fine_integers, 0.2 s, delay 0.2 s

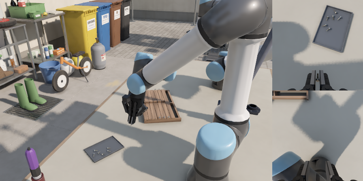R 220 -331 1023, -1 0 -100, 45 -89 0, 30. L 422 262 856, 7 37 -93, 98 -19 0, 6. Camera 73 1046 1454, 34 -82 -47, -93 -38 -2
21960,-33058,102293,-30544,-7195,101,3000,42167,26236,85619,-22046,-18246,-4310,628

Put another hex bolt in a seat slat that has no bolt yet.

21951,-33058,102302,-30547,-7191,93,3000,40066,22939,86077,-21334,-21485,-1434,510
